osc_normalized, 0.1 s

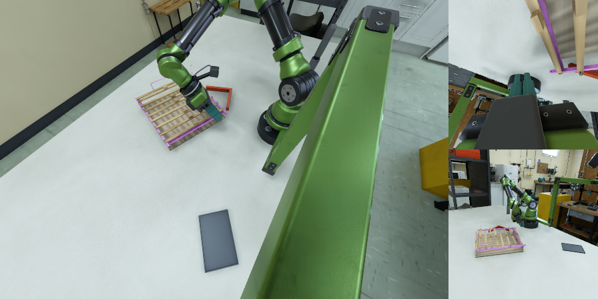R 215 133 102, -55 -17 -82, 65 -70 -29, 6. Camera 12 444 528, 23 -41 -88, -87 -49 0

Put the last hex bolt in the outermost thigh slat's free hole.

[0.033, -0.056, -0.001, -0.064, -0.054, -0.152, 0.92]
